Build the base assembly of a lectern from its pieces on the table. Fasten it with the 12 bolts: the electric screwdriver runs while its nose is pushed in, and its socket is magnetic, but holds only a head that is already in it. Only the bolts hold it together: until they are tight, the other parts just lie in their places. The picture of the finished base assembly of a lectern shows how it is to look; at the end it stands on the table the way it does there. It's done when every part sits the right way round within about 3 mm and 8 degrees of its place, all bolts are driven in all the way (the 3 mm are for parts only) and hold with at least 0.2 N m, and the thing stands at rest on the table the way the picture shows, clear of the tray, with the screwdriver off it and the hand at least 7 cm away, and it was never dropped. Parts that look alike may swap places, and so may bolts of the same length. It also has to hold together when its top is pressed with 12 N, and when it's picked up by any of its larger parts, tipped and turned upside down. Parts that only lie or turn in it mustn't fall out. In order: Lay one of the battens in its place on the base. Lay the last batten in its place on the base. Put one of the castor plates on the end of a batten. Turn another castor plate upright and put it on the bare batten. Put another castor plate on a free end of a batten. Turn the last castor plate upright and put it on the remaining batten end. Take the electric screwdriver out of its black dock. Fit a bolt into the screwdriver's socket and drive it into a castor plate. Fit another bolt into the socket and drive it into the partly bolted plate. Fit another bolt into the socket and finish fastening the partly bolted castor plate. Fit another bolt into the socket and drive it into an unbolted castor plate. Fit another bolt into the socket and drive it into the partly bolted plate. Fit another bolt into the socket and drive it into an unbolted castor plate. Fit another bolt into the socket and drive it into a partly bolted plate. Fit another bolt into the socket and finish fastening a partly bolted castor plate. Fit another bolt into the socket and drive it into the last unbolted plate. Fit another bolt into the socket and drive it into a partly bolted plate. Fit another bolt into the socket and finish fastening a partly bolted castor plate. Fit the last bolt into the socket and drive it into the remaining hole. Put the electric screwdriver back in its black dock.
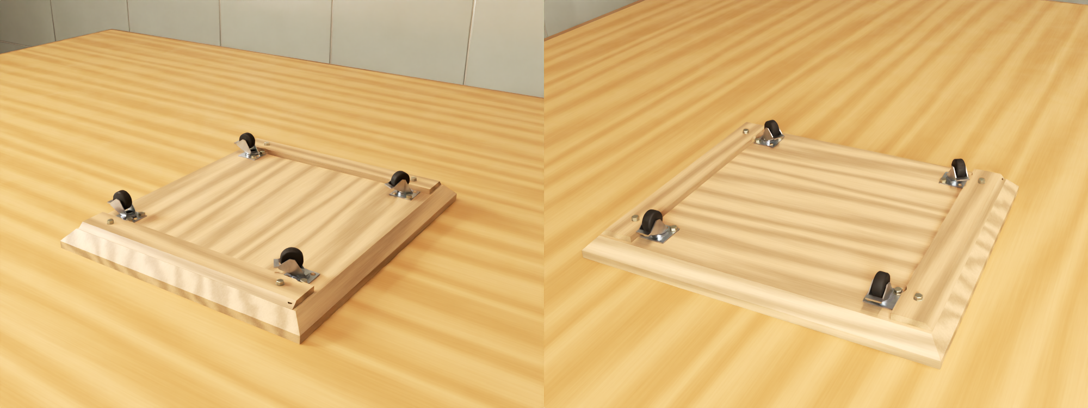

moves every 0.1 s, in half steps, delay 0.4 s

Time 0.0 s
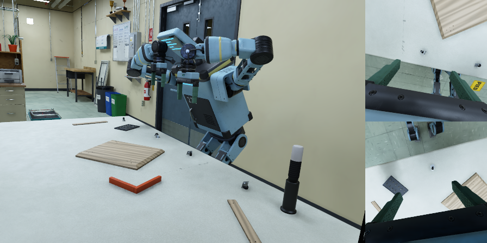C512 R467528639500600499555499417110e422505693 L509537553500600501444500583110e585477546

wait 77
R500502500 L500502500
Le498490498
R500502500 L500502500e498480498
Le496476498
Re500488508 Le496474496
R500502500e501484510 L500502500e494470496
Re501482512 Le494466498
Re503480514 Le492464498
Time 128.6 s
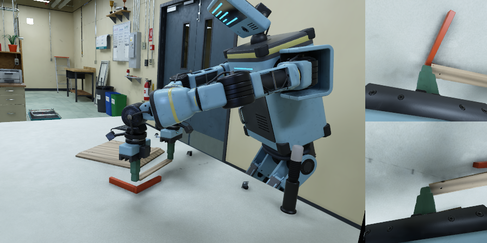C512 R492593513500600499460499408000e495521590 L467592455501600501539499592000e538513446

B521461504
B521461504
B521461504
B521460504
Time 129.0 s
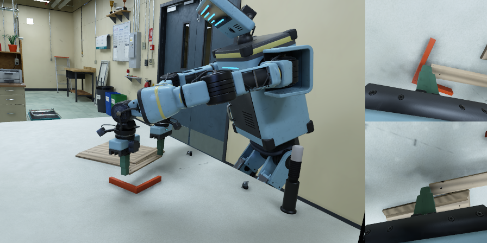C512 R480593524500600499461499408000e482521602 L456592467501600501538499592000e527513459

B521460504
B521461504
B520462504
B520462504
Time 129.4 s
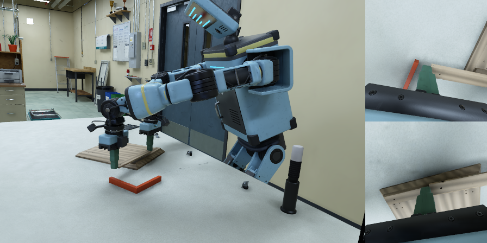C512 R467593537500600499462499408000e468521615 L444592479501600501537498593000e514513472

B520462504
B519463503
B519465503
B518466503
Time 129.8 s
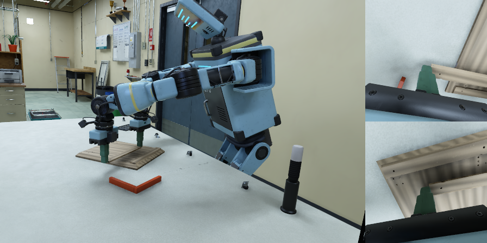C512 R454593550500600499463499407000e454521627 L431592492501600501536498593000e502513485

B517468504
B516469504
B516471503
B515473502
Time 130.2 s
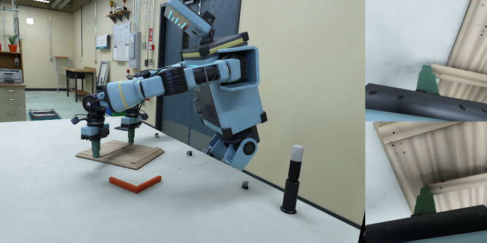C512 R442593561500600499464499407000e442521639 L420592503501600501535499594000e491513497

B513475502
B512477503
B511479503
B510482502
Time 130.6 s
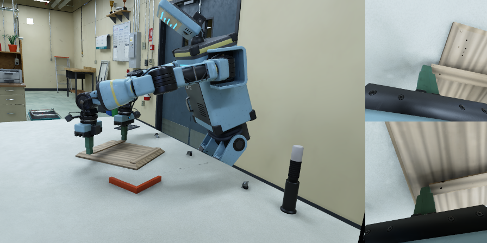C512 R432593571500600499465499406000e431521648 L410592512501600501534499594000e481513507

B508484501
B507487501
B505489501
B504492501
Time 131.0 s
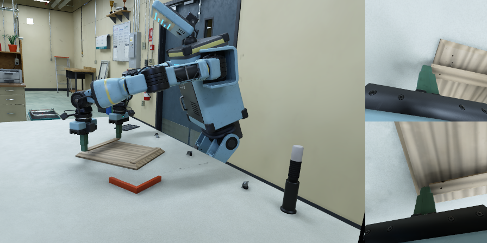C512 R424593578500600499466499406000e423521654 L403592519501600501533499594000e475513513

B503495501
B502497500
hold
hold
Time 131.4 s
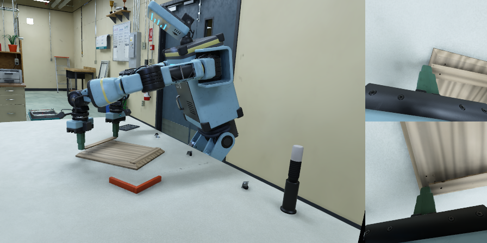C512 R420593582500600499466499406000e419521658 L399592523501600501533499594000e471513517

hold
hold
hold
hold
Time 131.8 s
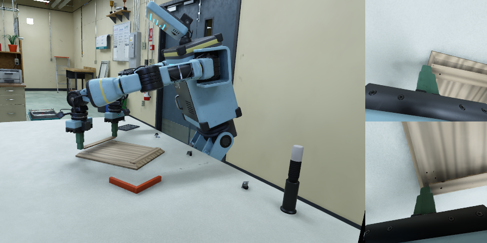C512 R419593582500600499466499406000e418521658 L398592523501600501533499594000e470513518

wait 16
R497496488 L505506524
R499500490 L508510528
R502504494 L510514531
R504506496 L510516533
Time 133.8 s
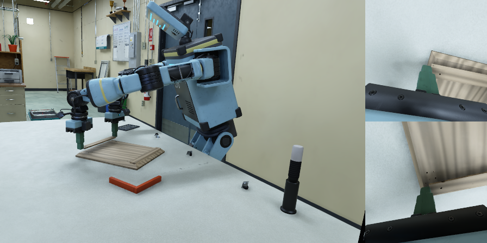C512 R419593582500600499466499406000e418521658 L398592523501600501533499594000e471513518

R500508496 L508518534506502498500
R498506494 L504518532
R495504490 L500516528
R493502486 L500512526
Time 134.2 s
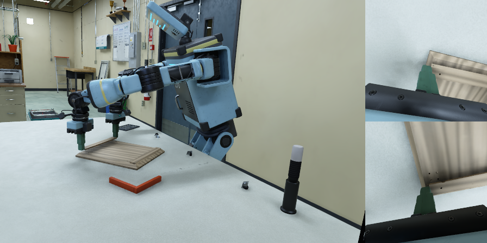C512 R420595584500600499466499406000e418522660 L399594525501600501533499594000e471514518

R491500487 L501508524
hold
hold
hold
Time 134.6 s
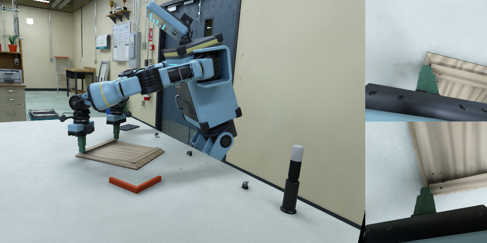C512 R420597585500600499466499406000e418523660 L398597526501600501533499594000e470516519

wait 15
R493496484 L501504522
R493498486 L499508522
R493500486 L499510524
R493500486 L499508522
R493500486 L501510522
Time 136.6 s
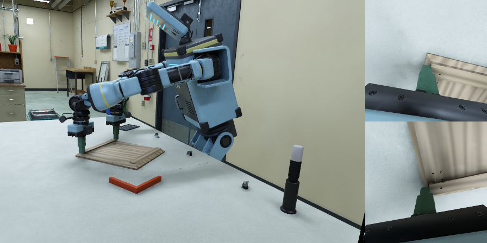C512 R420597585500600499466499406000e418523660 L398597526501600501533499594000e470516519

hold
hold
hold
hold
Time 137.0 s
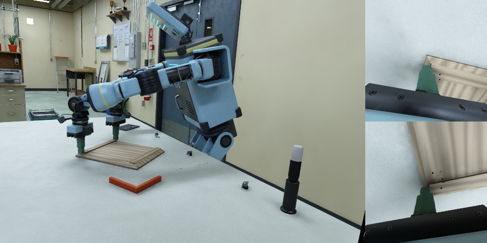C512 R420598585500600499466499406000e418523660 L397598527501600501533499594000e469517521

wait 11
R495498486 L501506520
R495498490 L501508518
R496498492 L501508514
R498498496 L499508510
R500496500 L498504506
R500492504 L496500504
R503482510 L496488498
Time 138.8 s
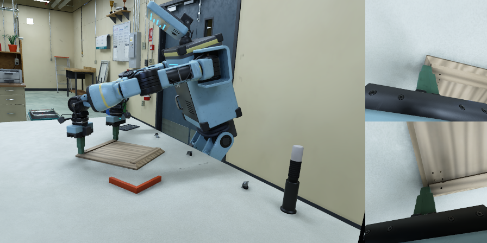C512 R420598585499600498466498406000e418524661 L397598527501600502533498594000e469517521

R503472512 L496474494
R503470510 L497468490
R502476506 L498478492
R502484504 L498488496
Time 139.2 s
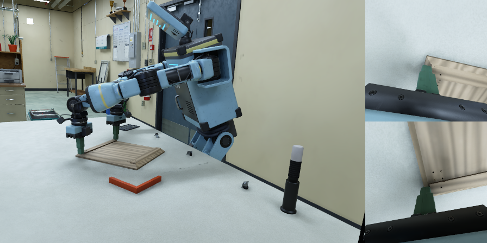C512 R420596586499600496466496406000e417523663 L397598527502600503534496594000e468517522

hold
L500498500
hold
hold
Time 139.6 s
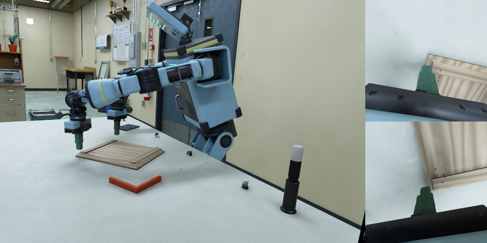C512 R420591588498600496466496406000e415520665 L396592525502600504534496594000e469515520

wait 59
B499500501
B493498509
R500500500 B482495525
B469491543
B460488556
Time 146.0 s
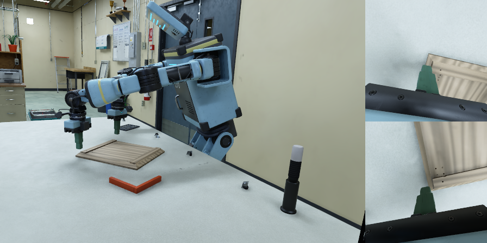C512 R420591588499600496466496406000e415520665 L396592525502600504534496594000e469514520

B457487560
B460488556
B468491545
B480494529
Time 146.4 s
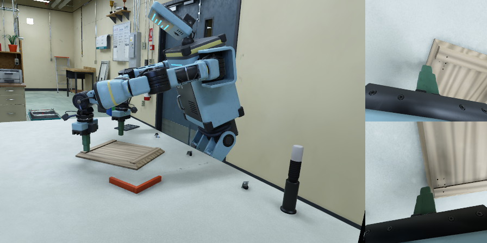C512 R433591584499600496475496403000e422520660 L414593519502600504525496597000e492515522

hold
hold
hold
hold
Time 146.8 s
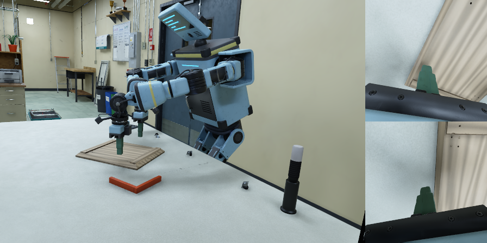C512 R456590581499600496490496401000e432520654 L448592514501600504510496599000e520514527

hold
hold
hold
hold
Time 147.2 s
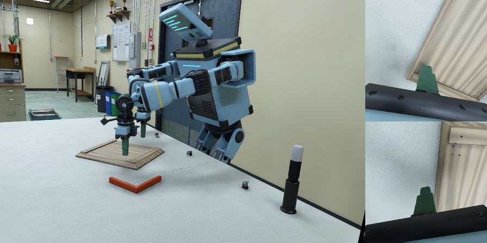C512 R456591580500600496491496400000e432520654 L448593513501600504509496600000e520514527

hold
hold
hold
hold
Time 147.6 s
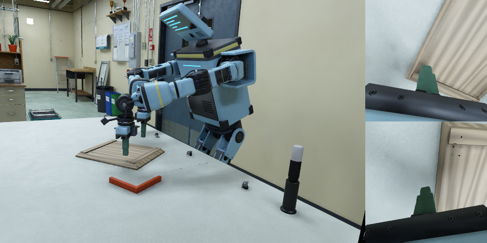C512 R456591581500600496491496400000e432520654 L448592514501600504509496600000e520514527

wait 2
R500496502
R500492506500498500532
R505490520500496500500
R510490537500492500500
R516496559502486500500
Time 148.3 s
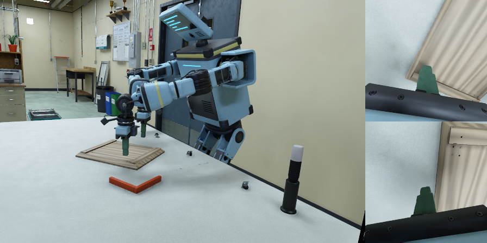C512 R456591581500600496491496400000e432520654 L449592514501600504509496600000e520514527

R519502577502482500500
R523506589502478500500
R526510595502476500500
R526512595504478500500
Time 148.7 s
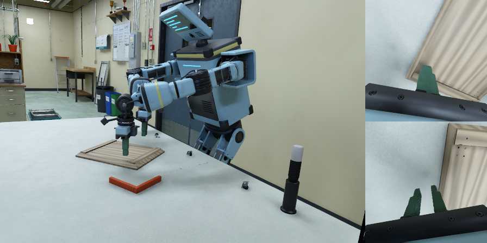C512 R458589587500600496496496400032e428518660 L449592514501600504509496600000e520514527

R526514595504478500500
R523512587502478500500
R521510577502482500500
R518508559502486500500
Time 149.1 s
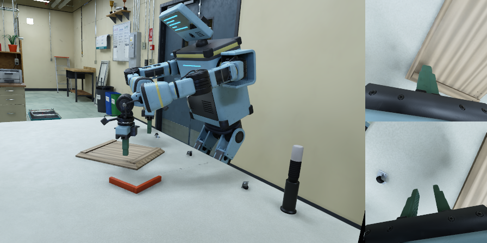C512 R463590606500600497512497401032e423519673 L449592514501600504509496600000e520515527

R512508537502490500500
R505504520
hold
R500500500
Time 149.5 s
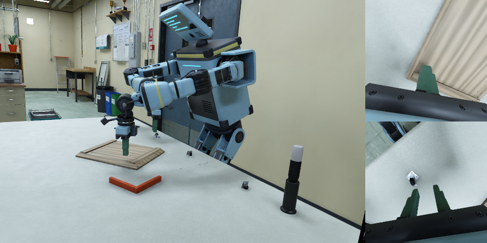C512 R467592624500600498527498404032e420519684 L449592514501600504509496600000e520514527

hold
hold
R500500500
hold
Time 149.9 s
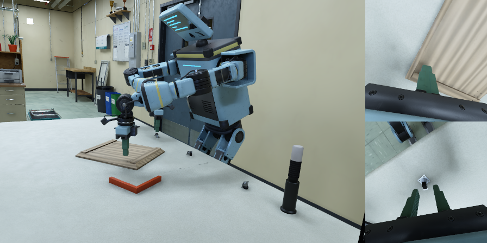C512 R469593628500600499530499405032e420520686 L449592514501600504509496600000e520514527

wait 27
R500500500500500500494
R500504502
R500510502
R500518504
R502524504502498500500
R502524504
R502522502
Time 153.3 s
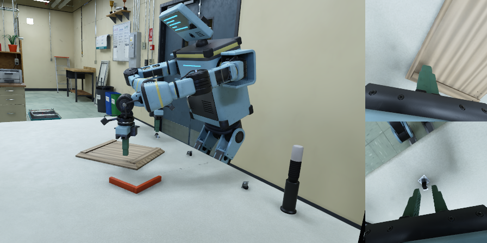C512 R469594628500600499530499405026e420520686 L449592514501600504509496600000e520514527

R500518502
R500512500
hold
R500502500
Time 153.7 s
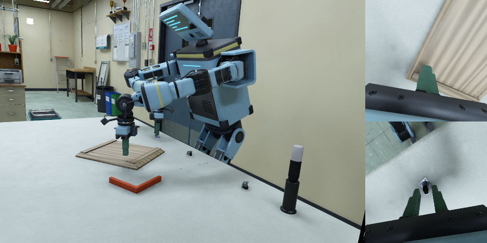C512 R469599629500600500530500405026e421523686 L449592514501600504509496600000e520514527

R500500500500500500474
hold
R500500500
hold
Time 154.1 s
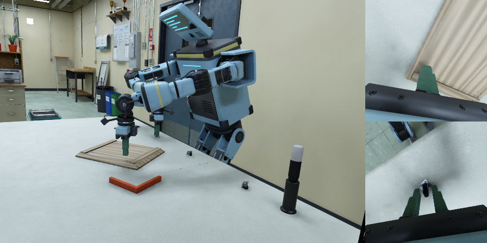C512 R469601629500600500531500405026e421524686 L449592514501600504509496600000e520514527

hold
hold
hold
hold
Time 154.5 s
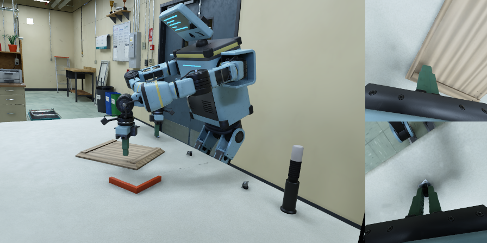C512 R469601629500600500530500405011e421524686 L449592514501600504509496600000e520514527

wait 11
R500498500
R500490500
R498482498498506500500
R496478494500516500500
R489476487500530500500e498488496
R483476477500546500500
R478482471500562500500
R476490467500572500500
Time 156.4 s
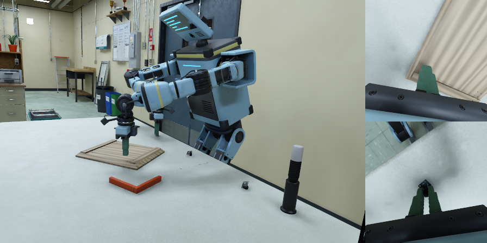C512 R468598628500600499525499403011e421523686 L449592514501600504509496600000e520514527

R474492465500578500500
R474494465500580500500
R472494464500580502500
R472494464500580502500e505508484
